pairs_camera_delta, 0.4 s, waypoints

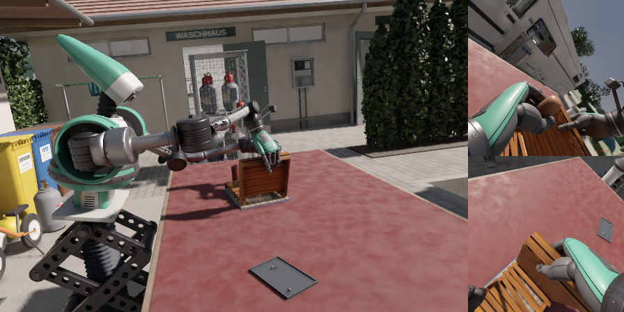R 136 29 1225, 6 79 61, 57 48 -67, 0, tips 25 44 125, 20 67 123, 4 51 126, -12 53 120, -28 103 103. L 152 -35 1347, 0 22 -98, -100 9 2, 19, tips 15 -28 125, 21 -63 126, 4 -63 125, -13 -63 121, -27 -69 110. Base. Camera 481, -9 -97 -22

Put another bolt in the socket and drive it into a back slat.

R: position x=+0 y=+1 z=+0 rotation rx=-2.2 ry=+0.7 rz=-0.7 grip=-1 thumb thumb_x=-3 thumb_y=+44 thumb_z=-28 index index_x=+1 index_y=-11 index_z=-2 middle middle_x=+1 middle_y=-17 middle_z=-8 ring ring_x=+0 ring_y=+0 ring_z=+0 little little_x=+0 little_y=+0 little_z=+0 | L: position x=+0 y=+0 z=+0 rotation rx=+0.1 ry=-0.1 rz=+0.3 grip=-3 thumb thumb_x=+0 thumb_y=-3 thumb_z=+0 index index_x=+0 index_y=+0 index_z=-1 middle middle_x=+0 middle_y=+0 middle_z=+0 ring ring_x=+0 ring_y=+0 ring_z=+0 little little_x=-1 little_y=+4 little_z=+0 | base forward=+0 left=+0 turn_left=+0.0
